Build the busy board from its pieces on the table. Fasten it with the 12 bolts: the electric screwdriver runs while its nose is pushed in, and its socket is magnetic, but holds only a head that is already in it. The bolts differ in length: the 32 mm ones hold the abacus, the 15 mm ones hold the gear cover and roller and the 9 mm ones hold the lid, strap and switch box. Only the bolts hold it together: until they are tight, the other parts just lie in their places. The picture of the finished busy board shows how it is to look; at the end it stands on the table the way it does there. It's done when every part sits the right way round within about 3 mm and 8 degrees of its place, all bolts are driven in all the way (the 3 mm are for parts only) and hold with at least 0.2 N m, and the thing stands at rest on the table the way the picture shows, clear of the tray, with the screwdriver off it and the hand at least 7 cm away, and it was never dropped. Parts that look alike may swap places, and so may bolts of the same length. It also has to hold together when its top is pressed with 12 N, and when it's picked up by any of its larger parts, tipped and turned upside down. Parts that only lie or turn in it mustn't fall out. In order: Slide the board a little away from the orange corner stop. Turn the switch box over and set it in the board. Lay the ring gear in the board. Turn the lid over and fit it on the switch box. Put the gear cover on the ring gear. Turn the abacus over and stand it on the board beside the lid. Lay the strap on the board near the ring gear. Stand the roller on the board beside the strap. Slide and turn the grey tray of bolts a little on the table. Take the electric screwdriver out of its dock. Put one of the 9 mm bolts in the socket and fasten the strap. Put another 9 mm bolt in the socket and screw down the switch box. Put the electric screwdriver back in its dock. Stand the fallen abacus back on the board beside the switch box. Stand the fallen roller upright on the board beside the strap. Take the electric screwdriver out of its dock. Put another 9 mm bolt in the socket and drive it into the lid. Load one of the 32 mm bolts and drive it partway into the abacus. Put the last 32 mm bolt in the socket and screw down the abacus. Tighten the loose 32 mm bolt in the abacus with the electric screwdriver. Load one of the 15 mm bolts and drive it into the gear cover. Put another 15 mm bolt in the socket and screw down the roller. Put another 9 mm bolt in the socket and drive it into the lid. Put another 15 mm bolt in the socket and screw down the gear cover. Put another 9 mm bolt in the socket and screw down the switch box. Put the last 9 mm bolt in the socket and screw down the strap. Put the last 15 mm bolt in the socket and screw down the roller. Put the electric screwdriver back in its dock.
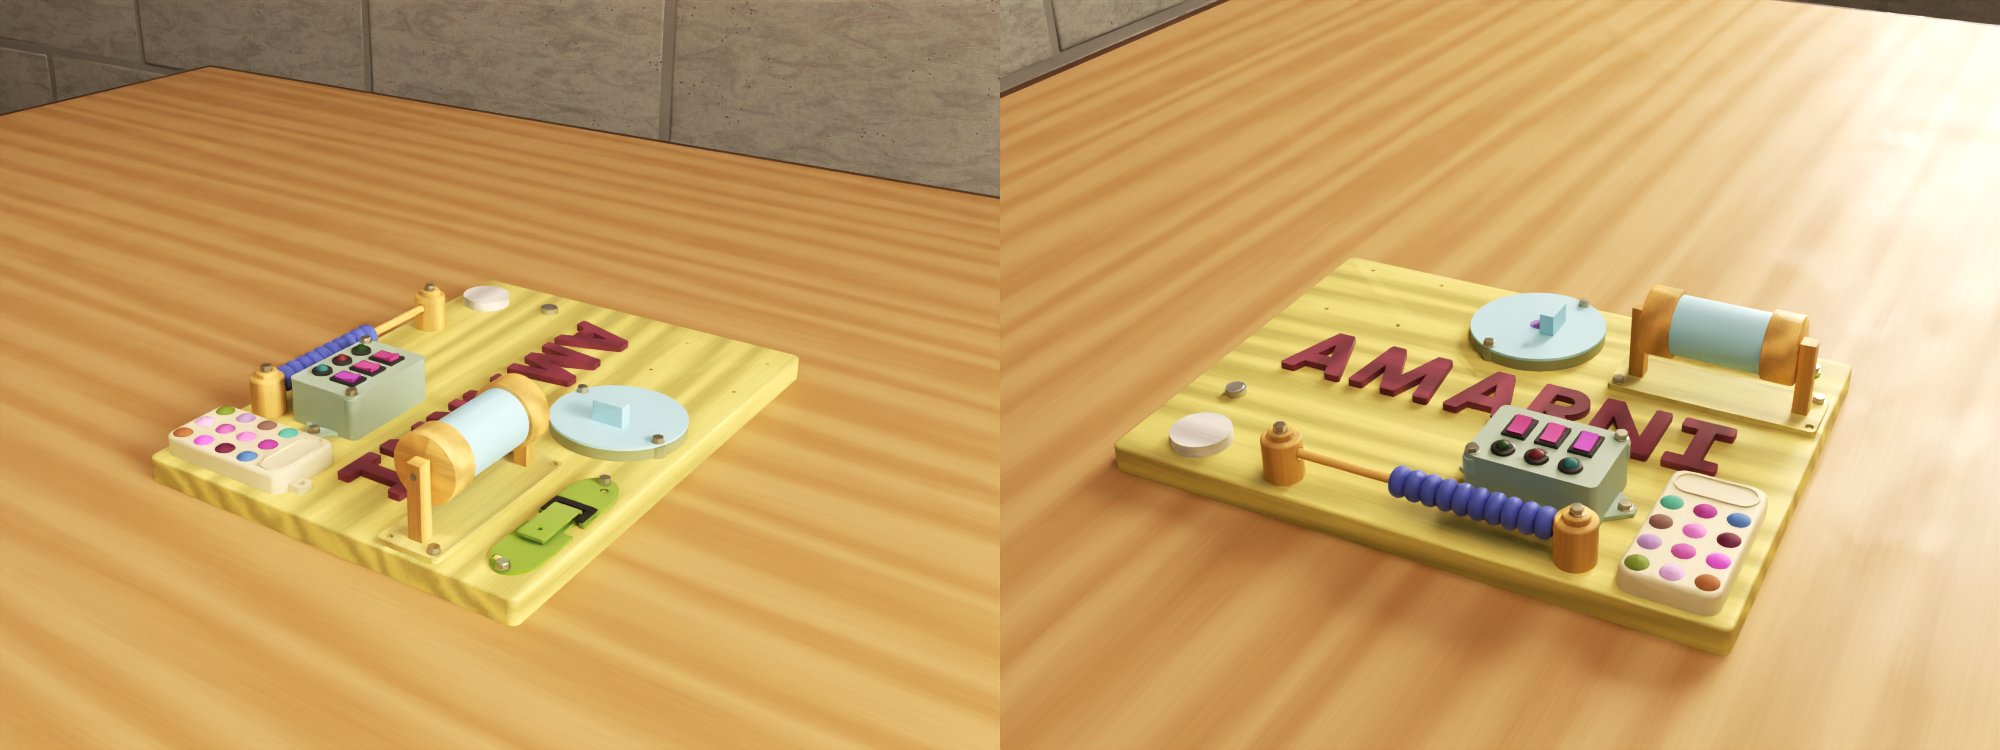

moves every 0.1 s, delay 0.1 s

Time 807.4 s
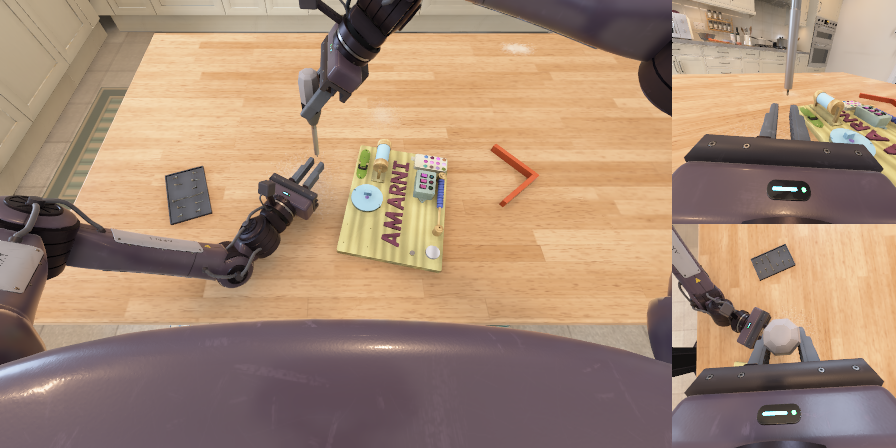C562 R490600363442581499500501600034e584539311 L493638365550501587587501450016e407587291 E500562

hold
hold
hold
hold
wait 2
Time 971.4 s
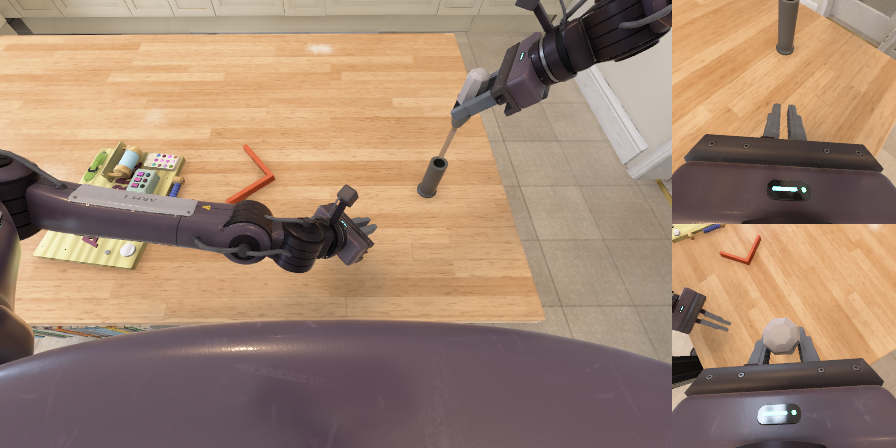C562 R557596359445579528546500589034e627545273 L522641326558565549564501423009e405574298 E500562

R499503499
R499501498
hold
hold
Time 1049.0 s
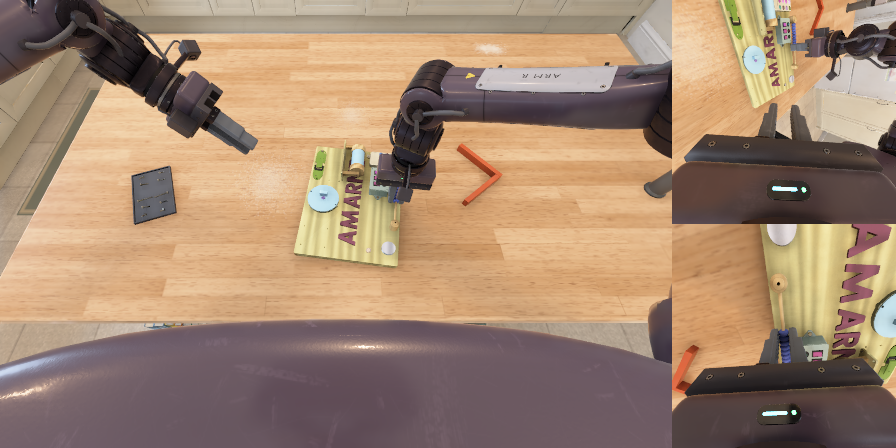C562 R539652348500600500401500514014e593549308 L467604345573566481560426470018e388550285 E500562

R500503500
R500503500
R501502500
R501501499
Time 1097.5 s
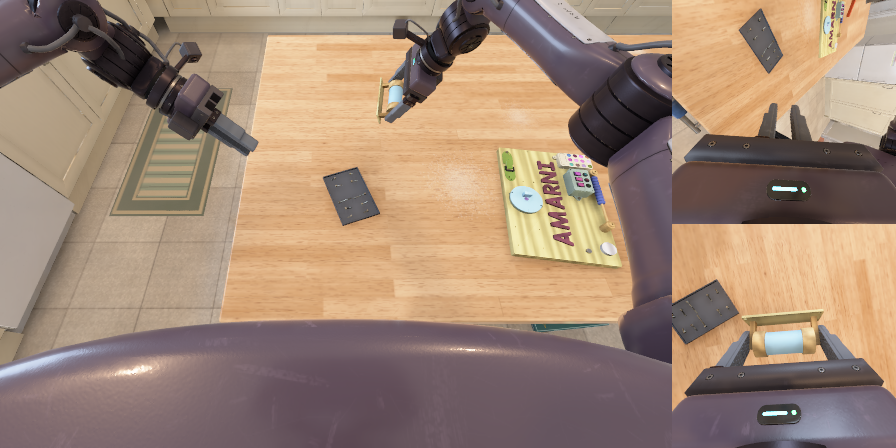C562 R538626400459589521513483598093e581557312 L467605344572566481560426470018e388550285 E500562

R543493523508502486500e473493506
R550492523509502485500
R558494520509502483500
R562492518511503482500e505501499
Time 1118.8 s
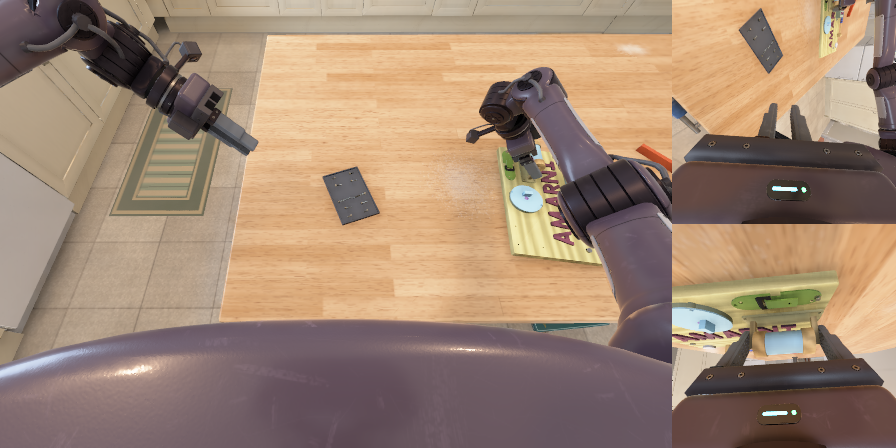C562 R628650376569572490514500599093e590583301 L467605344572566481560426470018e387550285 E500562

R499500498
hold
R498500498
hold
R498500497
R499500496
hold
R500500496
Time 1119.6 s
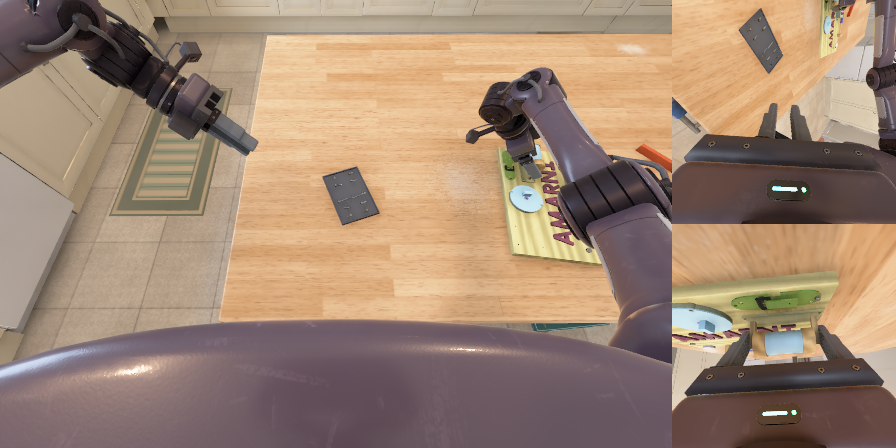C562 R628650376569572491514499599093e590583301 L467605344572566481560426470018e387550285 E500562

R501500497
R501500498
R499500499
hold
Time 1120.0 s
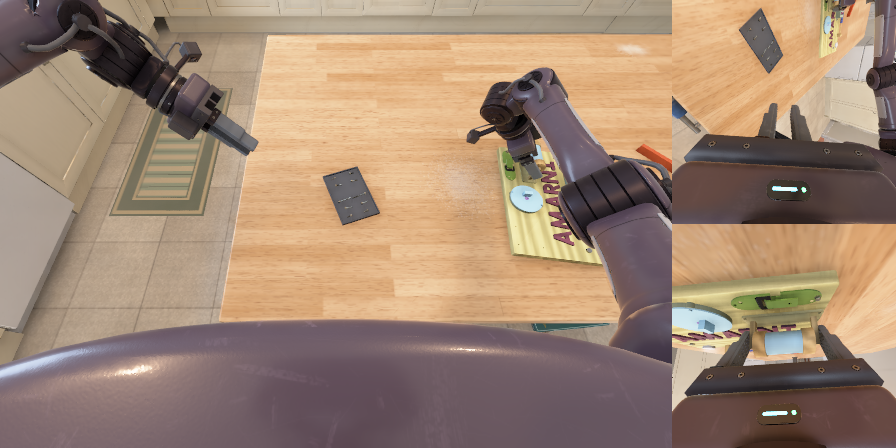C562 R628650376569572490514500599093e590583301 L467605344572566481560426470018e387550285 E500562

R498499498
R497499497
R498499496
hold
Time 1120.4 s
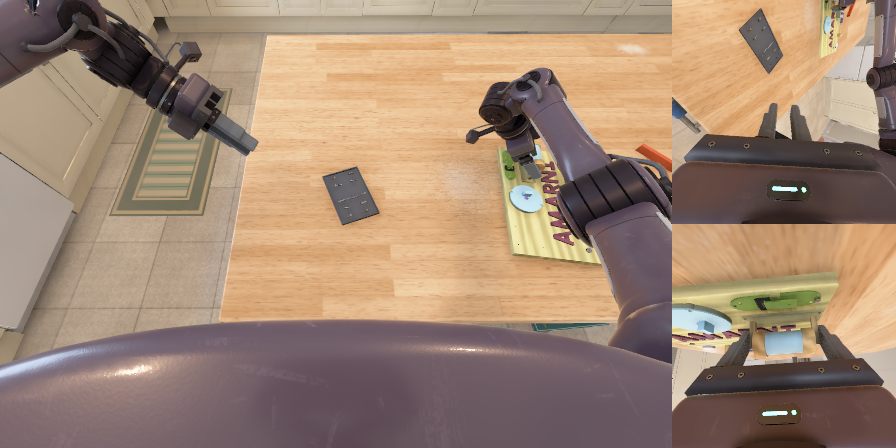C562 R628650376569572490514500599093e590583301 L467605344572566481560426470018e387550285 E500562

R500499496
hold
R500499497
R500499498
R499500498
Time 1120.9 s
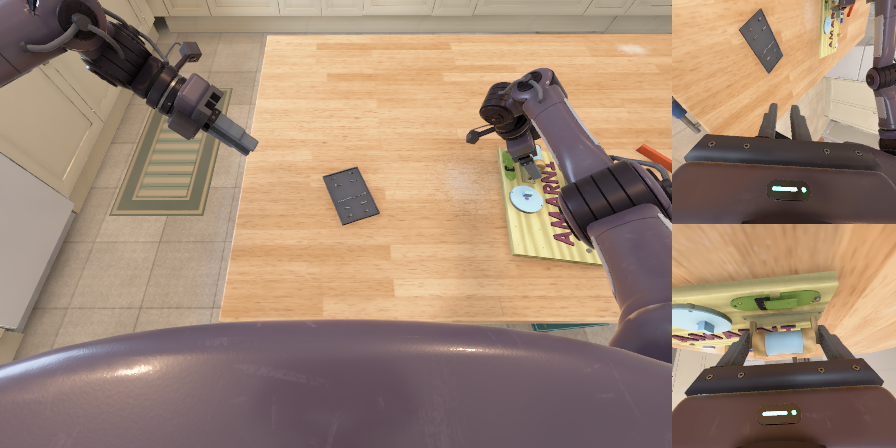C562 R628650376569572491514500599093e590583301 L467605344572566481560426470018e387550285 E500562

R499501498
hold
hold
hold
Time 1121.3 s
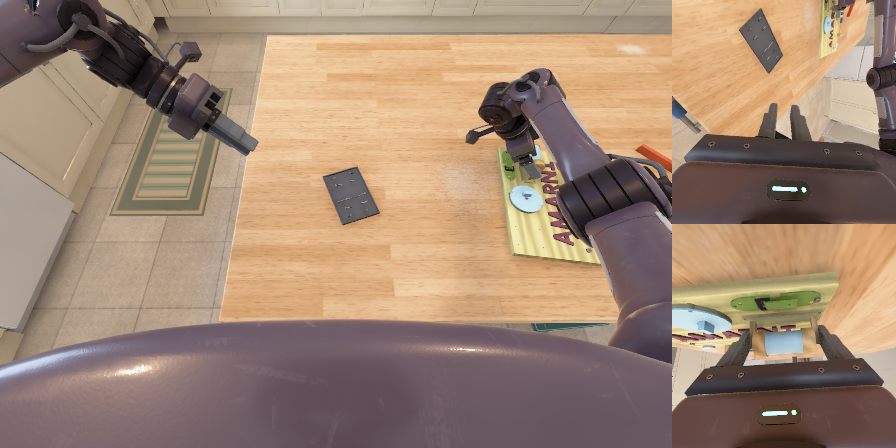C562 R628651376569571490514500599093e590583301 L467605344572566481560426470018e387550285 E500562

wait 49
R499500497
R499499497500500500514
R499498497500500500509
hold
hold
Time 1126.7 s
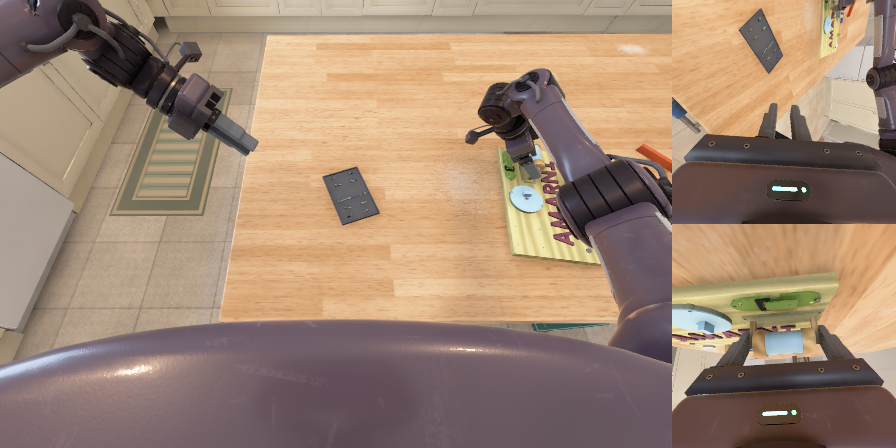C562 R628650376570571490514500599093e590583301 L467605344572566481560426470018e387550285 E500562

hold
hold
hold
R499498499
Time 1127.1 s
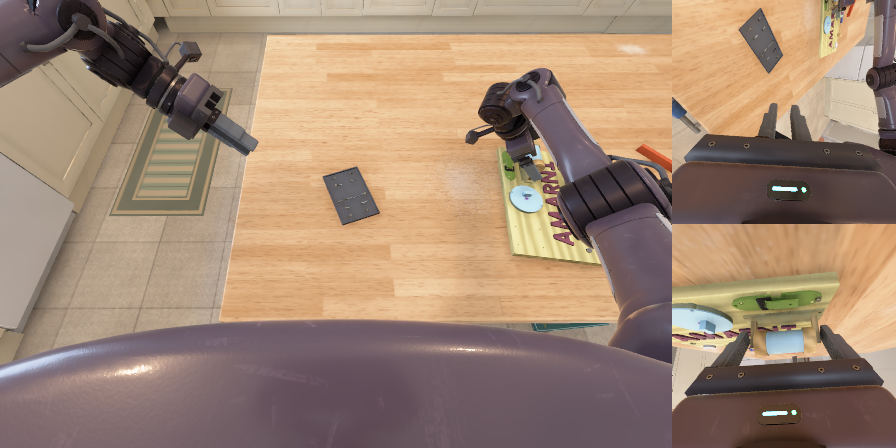C562 R628650376569571490514500599102e590583301 L467605344572566481560426470018e387550285 E500562

R498496499
R497490498
R496484498
R495484498
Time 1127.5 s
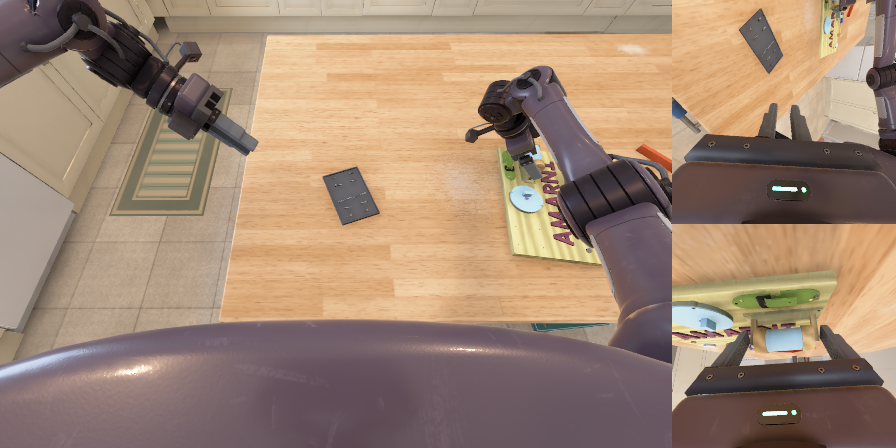C562 R627648376569571490514500599102e590583301 L467605344572566481560426470018e387550285 E500562

R495486498
R497491498
hold
R499499498
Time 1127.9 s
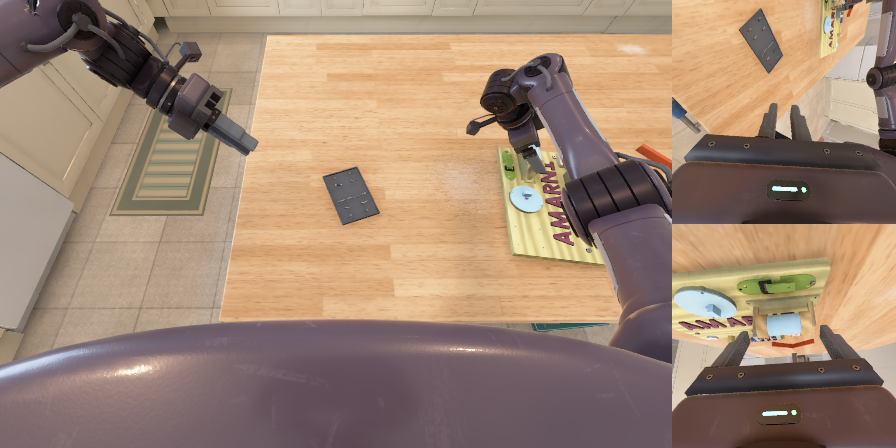C562 R626643376569571490514500599102e590583301 L467605344572566481560426470018e387550285 E500562

hold
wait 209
R499497498
R497494498
R495490498
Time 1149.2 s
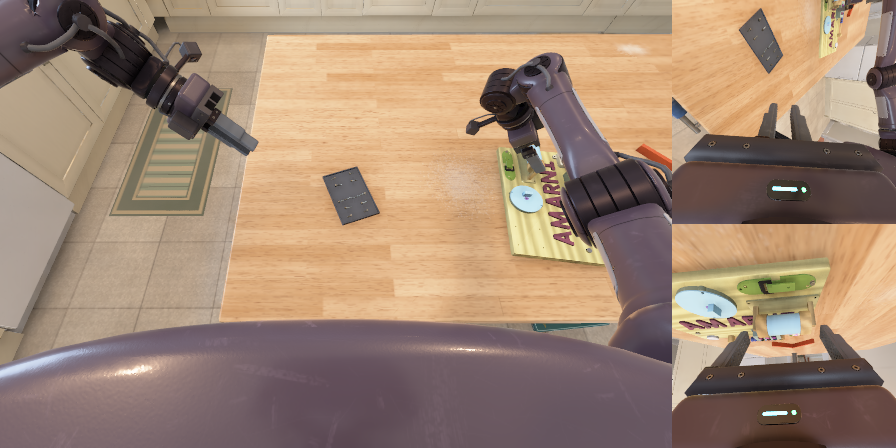C562 R626643376569571490514500599102e590583301 L467605344572566481560426470018e387550285 E500562

R495486498
R494483498
R494482498
R495486498e495495505
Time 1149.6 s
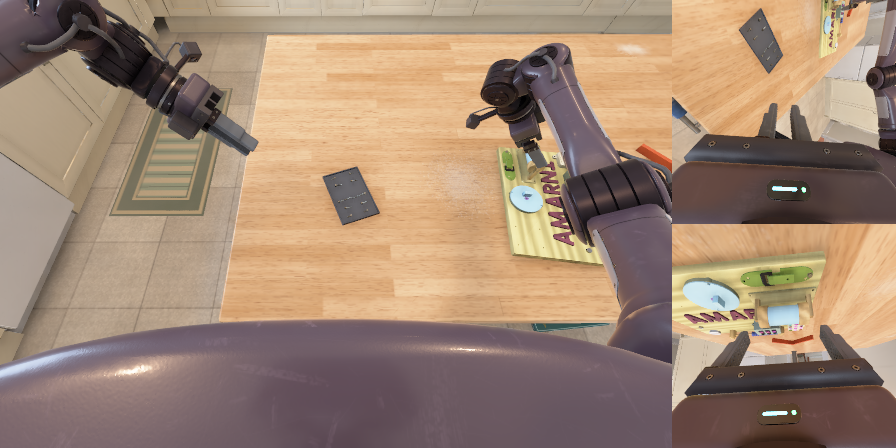C562 R623637376569571491514500599102e590583301 L467605344572566481560426470018e387550285 E500562

R496490498
R498493498
hold
hold
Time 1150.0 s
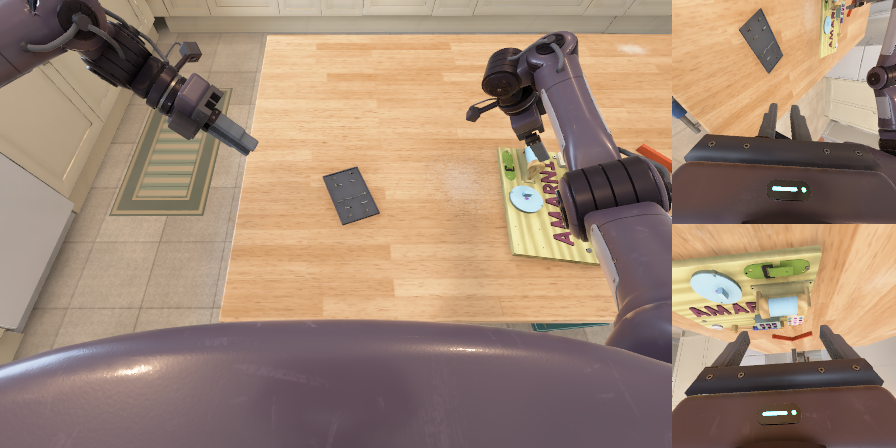C562 R622633377569571490514500599102e589582302 L467605344572566481560426470018e387550285 E500562

hold
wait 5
R500498498501500500500
R504496500504501500500
R511493503508504501500e507492501
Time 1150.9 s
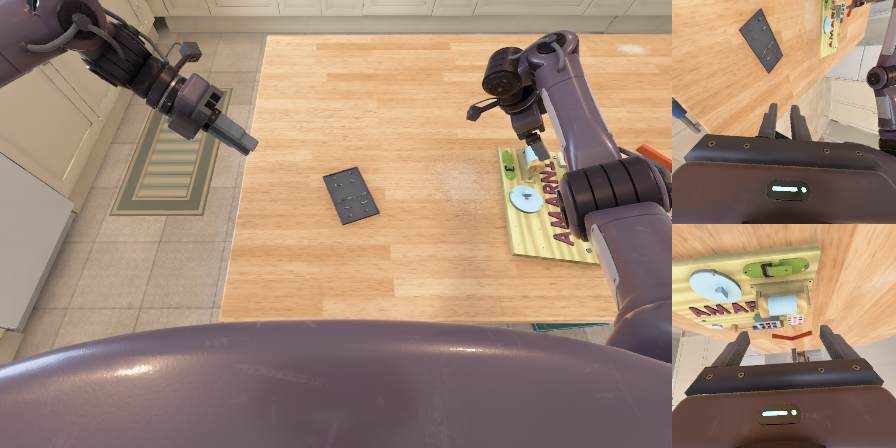C562 R622633377569571491514499599102e589582302 L467605344572566481560426470018e387550285 E500562

R518488505512506501500
R524484508517508502500e517486498
R530481509521510503500e521482496
R535476509524512504500e525480493
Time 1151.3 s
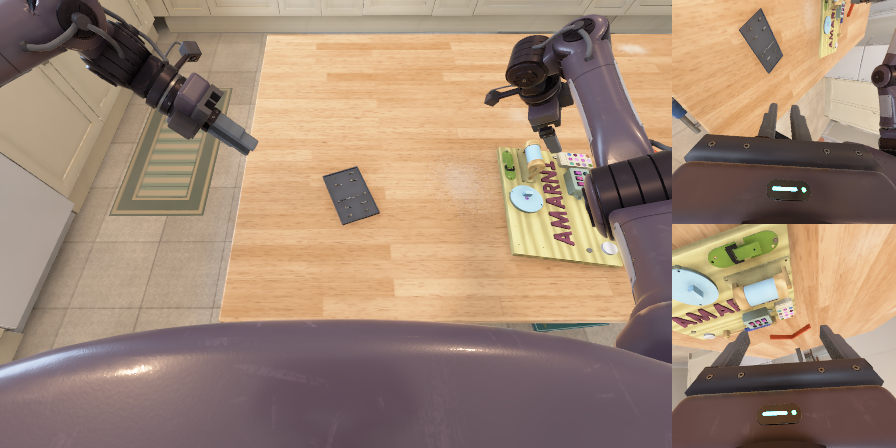C562 R631627380567574499525478594102e594578301 L467605344572566481560426470018e387550285 E500562

R538474509527513505500e527480489
R541472507528514507500e529478486
R543470503529514509500e530477482
R543470499529515511500e531477478
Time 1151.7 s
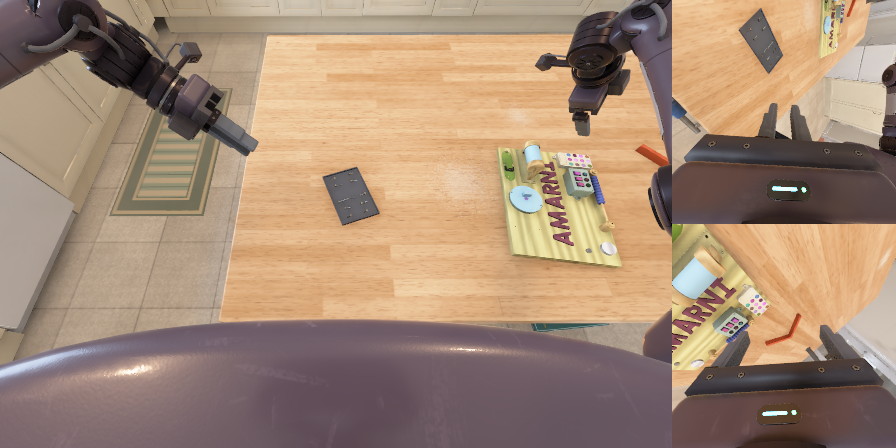C562 R649617384562577517546447572102e606570296 L467605344572566481560426470018e387551285 E500562

R542473493528515514500e530478475
R539476488527515516500e529477471
R535480481525515518500e526480468
R530483476523515520500e523481467
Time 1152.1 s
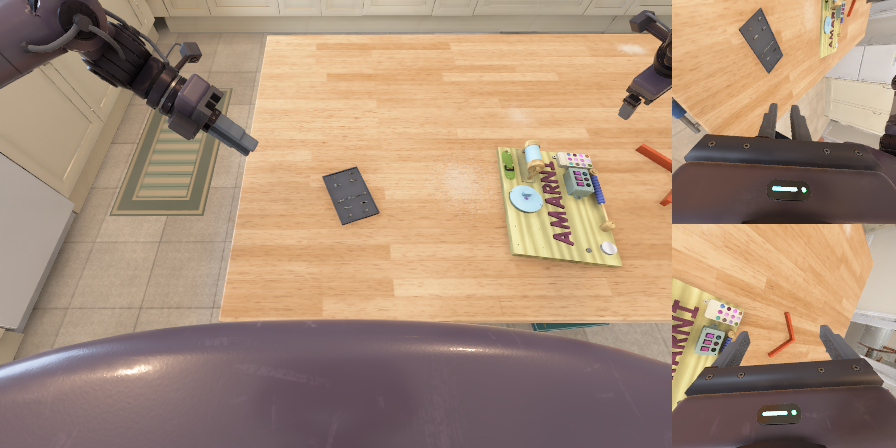C562 R666607381552578536571438533102e620560284 L467605344572566481560426470018e387551285 E500562

R526490471519515522500e519486466 Le502500503
R521493468517514523500e515488466
R515497467514513522500
R511502467512512521500e510493470
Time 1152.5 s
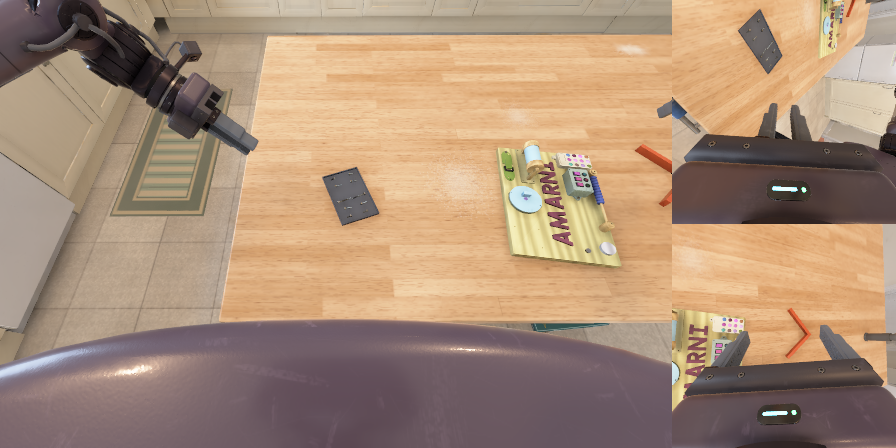C562 R677604369535580549592461499102e630554267 L467605345572566481560426470018e387551285 E500562

R506502470510511520500 Le502504503
R503502472507510518500e505496478
R500503476505508516500
R499502481504506512500
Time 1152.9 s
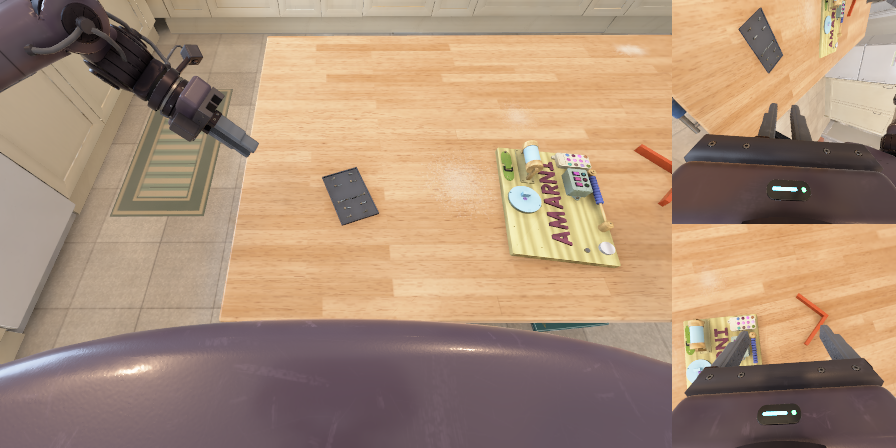C562 R680605357520581555597490479102e633552254 L467606345572566481560426470018e387552285 E500562

R499502487502504508500
R499500493501502504500
hold
hold
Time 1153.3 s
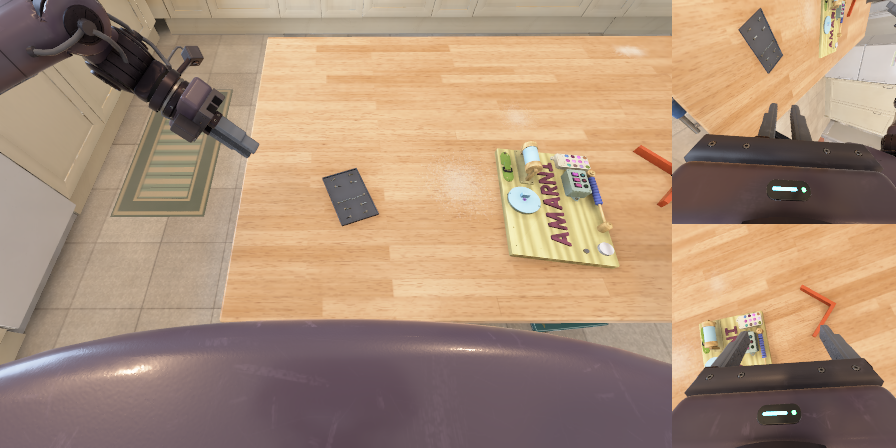C562 R680607352514581556597501474102e634551249 L467606345572566481560426470018e387551286 E500562

hold
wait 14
B500497500
B500491500
B500485500
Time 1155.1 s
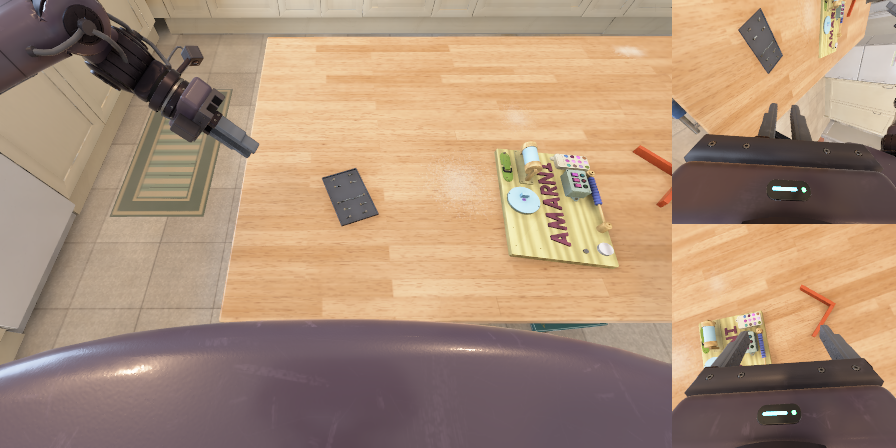C562 R680606352514581556597501474102e635551249 L467606345573566481560426470018e387551286 E500562

B500479500
B500472499
B500467499
B501462499
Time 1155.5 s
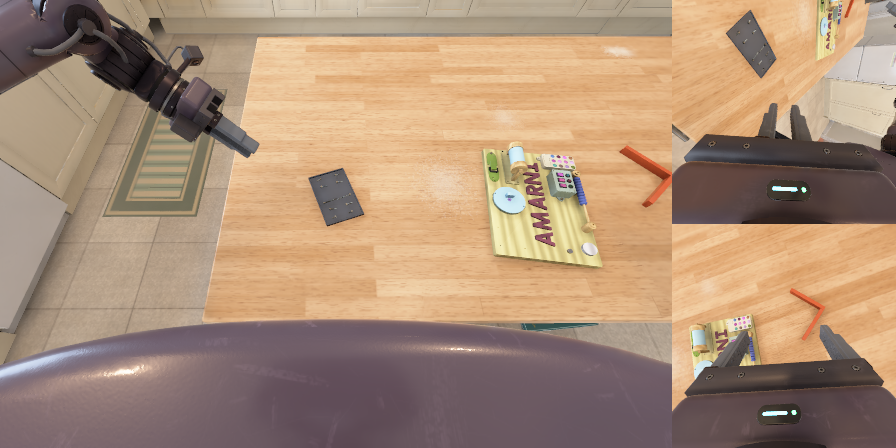C562 R680606352514581556597501474102e633551249 L467606345573566481560426470018e386551286 E500562

B501457500
B500453500
B500449499
B500445498
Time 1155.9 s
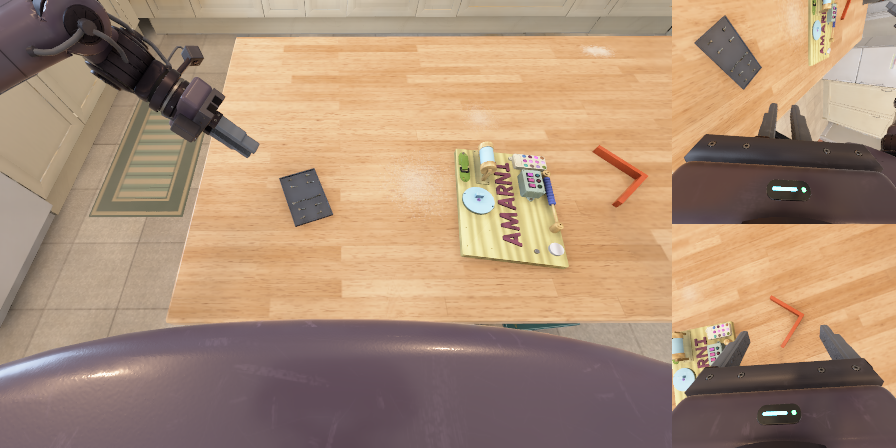C562 R680607352514581556597501474102e632551249 L467606345572566481560426470018e385551285 E500562

B500442499
B500441499
B501439499
B501438499
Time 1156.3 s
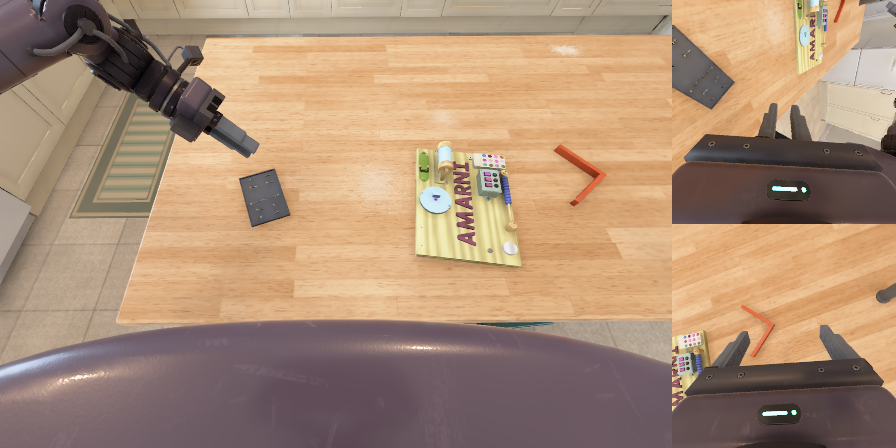C562 R680607352514581556597501474102e631551249 L467606345572566481560426470018e384551286 E500562

B500437499
B500437499
B501438499
B501440499
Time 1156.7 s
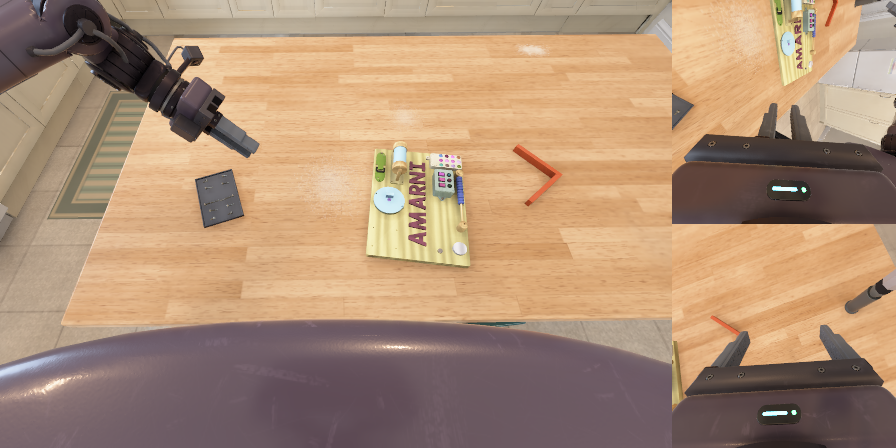C562 R680607352514581556597501474102e631551249 L467606345572566481560426470018e384551286 E500562

B500442499
B500445499
B500448499
B501451499
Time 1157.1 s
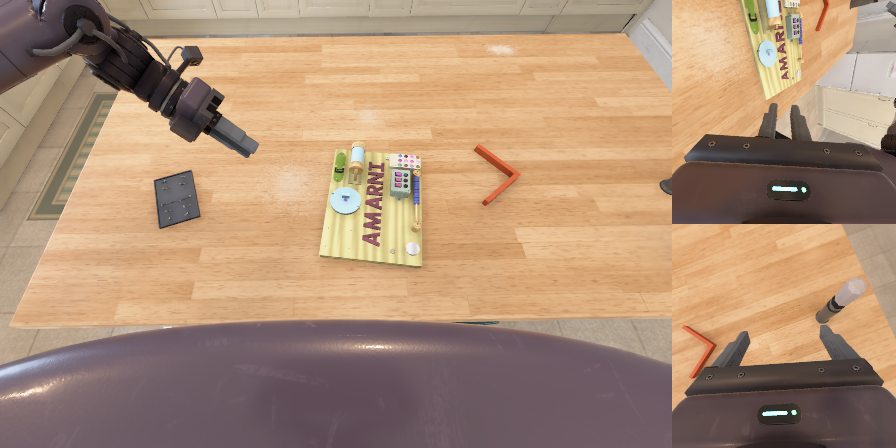C562 R680607352514581556597501474102e631551249 L466606345572566481560426470018e384551285 E500562

B501455500
B500461500
B500466499
B500471499
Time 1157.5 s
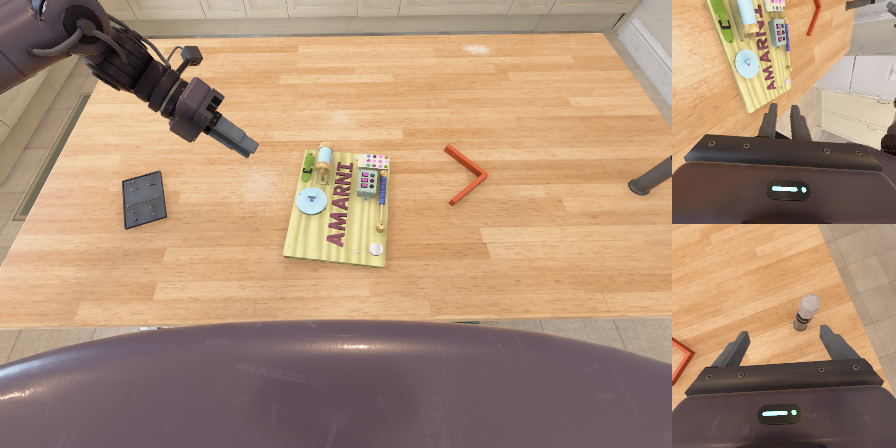C562 R679607352514582556597501474102e632551249 L466606345572566481560426470018e384551285 E500562

B500477500
B500483500
B500489500
B500495500
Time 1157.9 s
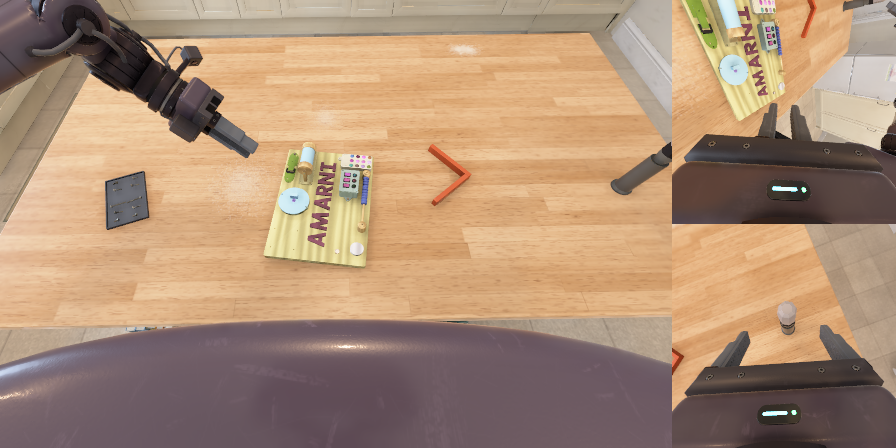C562 R679607352514581556597501474102e633551249 L466606345572566481560426470018e386551285 E500562

hold
hold
hold
hold
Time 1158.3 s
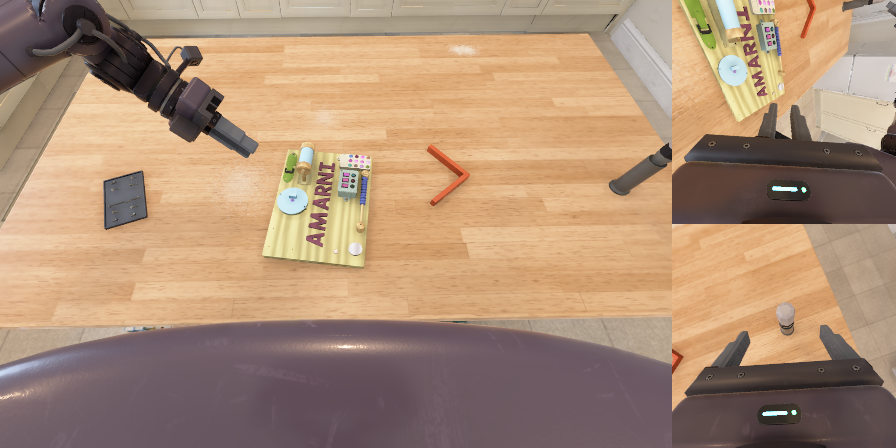C562 R680606352514581556597501474102e635551249 L466606345573566481560426470018e387551286 E500562

hold
hold
hold
hold
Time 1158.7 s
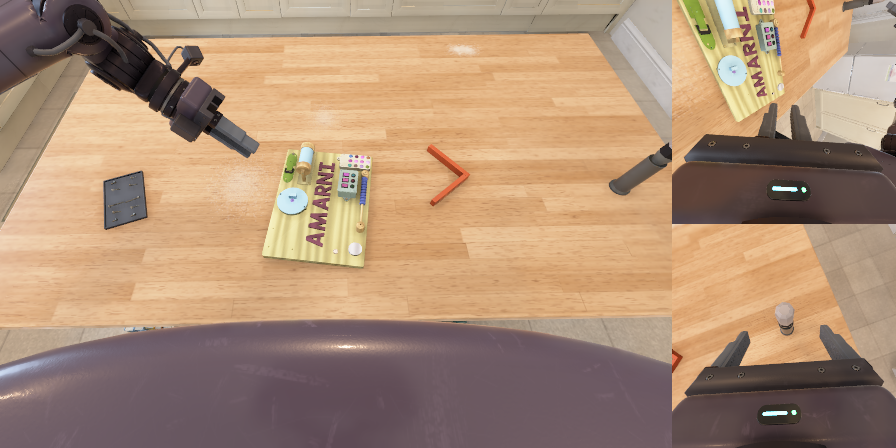C562 R680607352514581556597501474102e634551249 L467606345572566481560426470018e387551286 E500562

hold
hold
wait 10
R499499499500500500491
R499502500
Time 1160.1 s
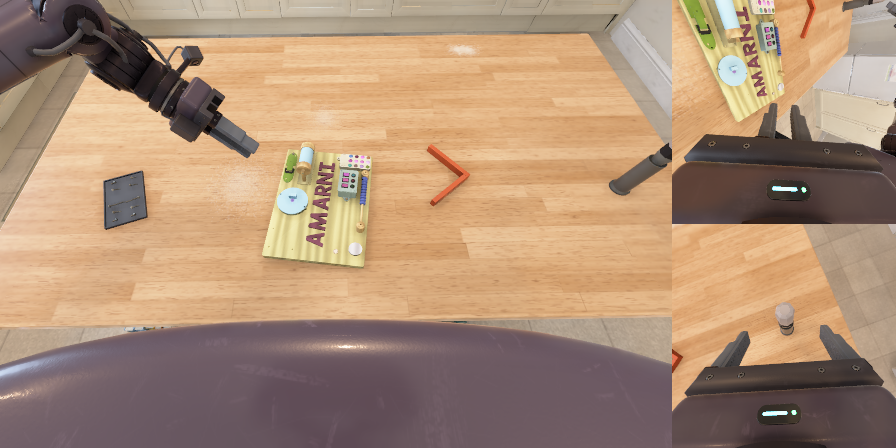C562 R680607352514581556597501474102e634551249 L467606345572566481560426470018e387551286 E500562

R500506502500500500471
R501511503500499500500
R502513504501499499463
R502511504501499499500
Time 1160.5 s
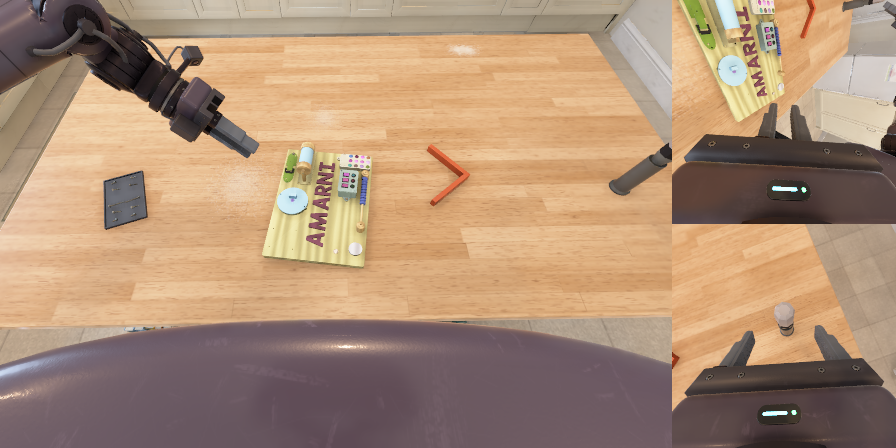C562 R681611354514581556597501475080e634551251 L467606345572566481560426470018e387551286 E500562

R501507502
R499504500
R499500499
hold
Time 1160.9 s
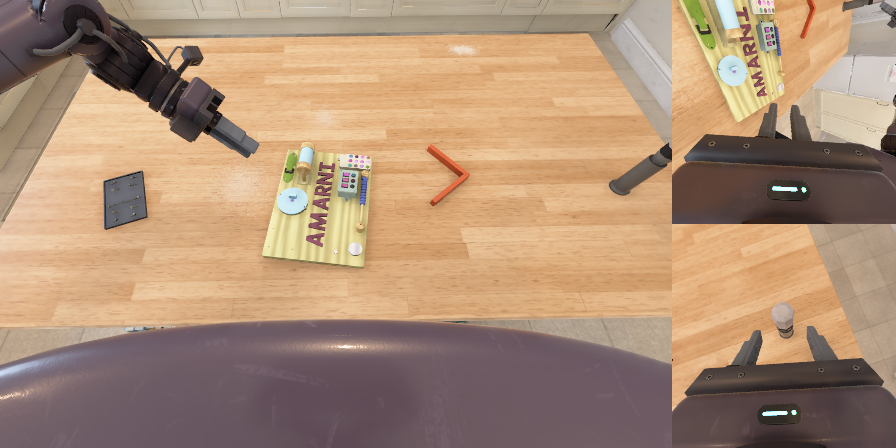C562 R681614355514581557597500476064e634552252 L467606345572566481560426470018e387551286 E500562

hold
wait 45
R499499499
R499502501500502500500
R500505503500505501500
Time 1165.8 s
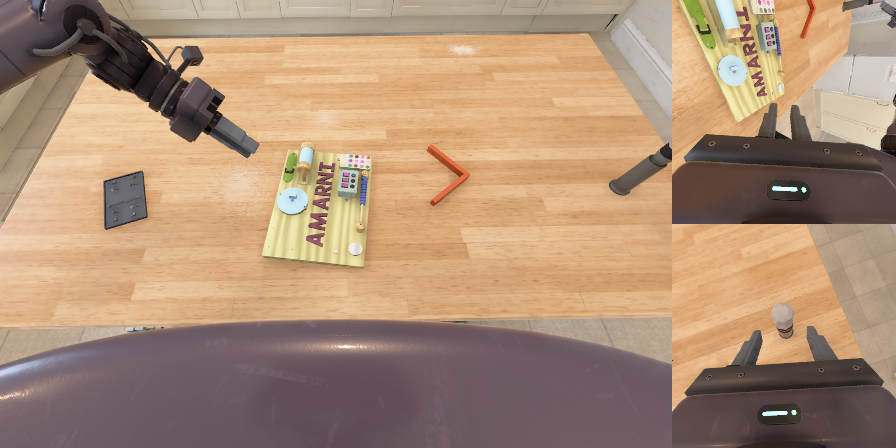C562 R681614355514581557597501475064e634552252 L467606345572566481560426470018e387551286 E500562

R501511507500508501500
R502515510499512500500
R502518511499513500500
R502518511500512500500
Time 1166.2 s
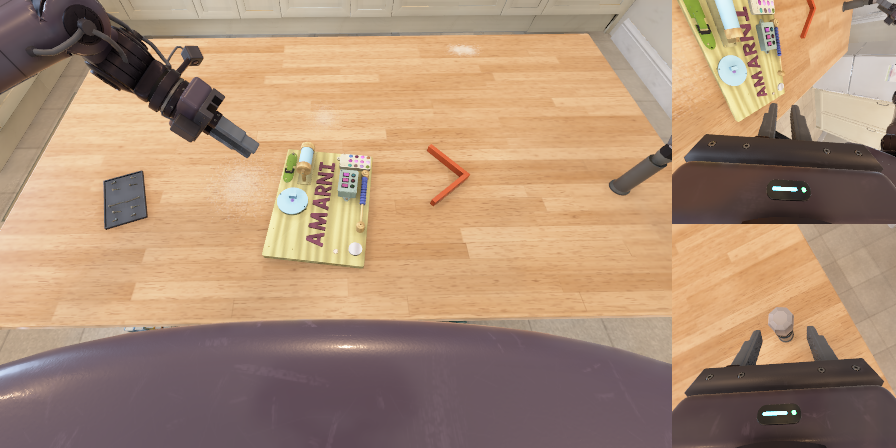C562 R682620359521582554592501462064e633555257 L467606345572566481560426470018e387551286 E500562

R502515510500509500500
R501511508500506500500
R501509505
R501508504
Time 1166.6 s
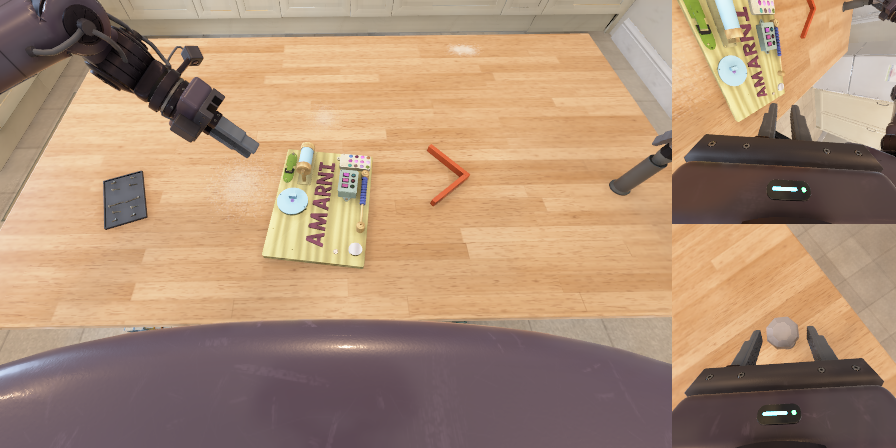C562 R683627364527582550587502451064e631558263 L467606345572566481560426470018e387551285 E500562

R501505502
R500503501
R500501500
hold
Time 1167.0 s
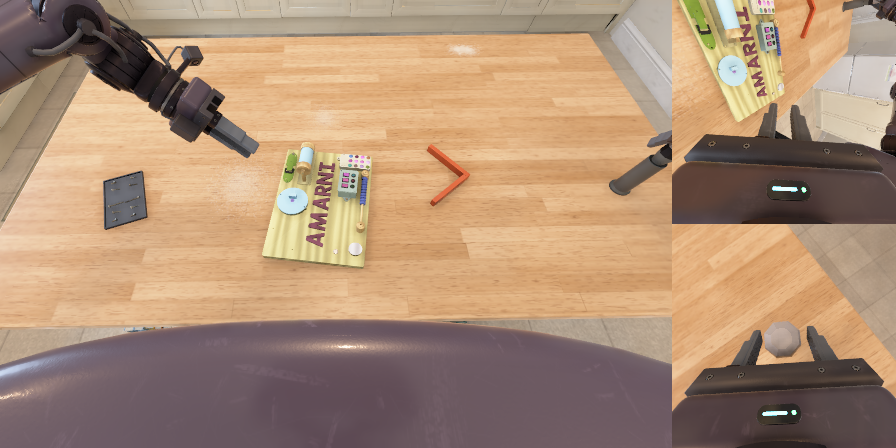C562 R684630365527582551587502451064e629560266 L467606345572566481560426470018e387551285 E500562

hold
R498498498500500500460
R499498498500500500460
R499499499500500500460
hold
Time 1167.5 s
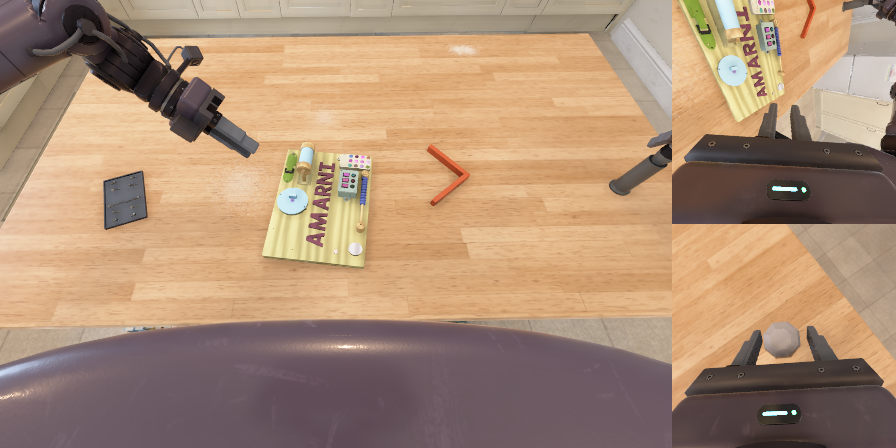C562 R685629365527582550587502451059e629560267 L467606345572566481560426470018e387551285 E500562

R498498499500500500460
R499498498500500499462
hold
hold
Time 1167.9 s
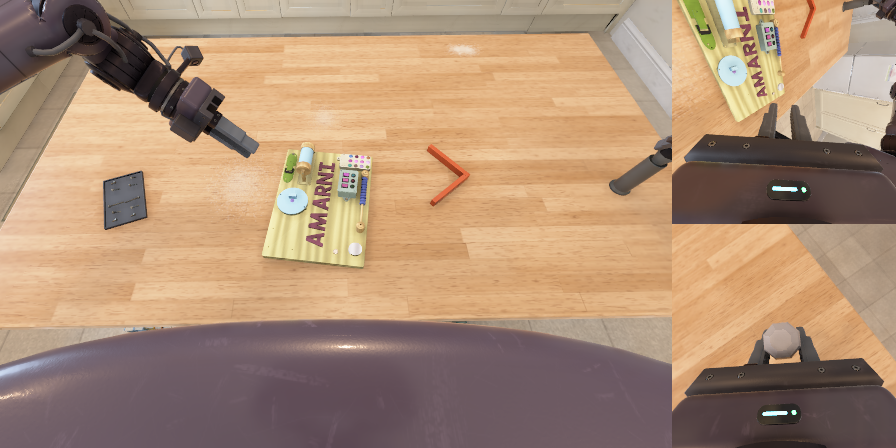C562 R684630365527582550587501451034e629560267 L467606345572566481560426470018e387551285 E500562

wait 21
R498497499
R498494499
R498488499501500500500
R498481499
R498473499501500499500
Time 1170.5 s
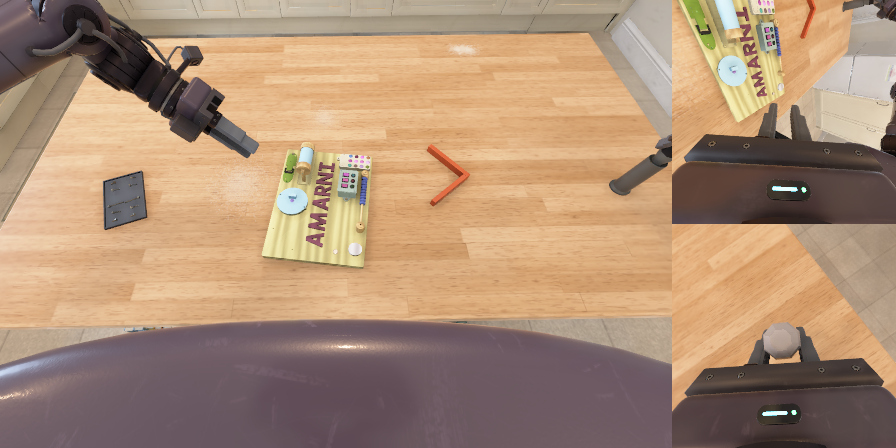C562 R684628365527582550587501451034e629559266 L467606345572566481560426470018e387551285 E500562

R497467499
R498463499
R498460500
R499461499501501500500
